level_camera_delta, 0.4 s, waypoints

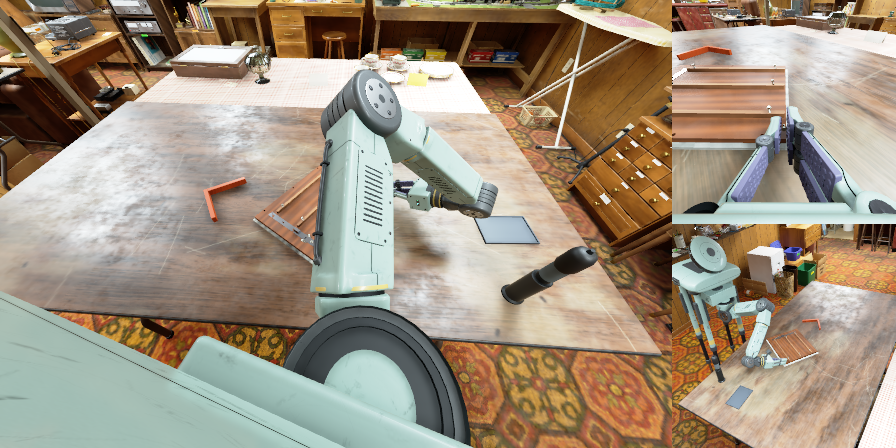R 152 485 493, -73 40 56, 61 0 79, 6. Base. Head 19 53. Camera 1291, 0 80 60, 100 0 0

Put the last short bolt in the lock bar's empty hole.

R479477494480500474495
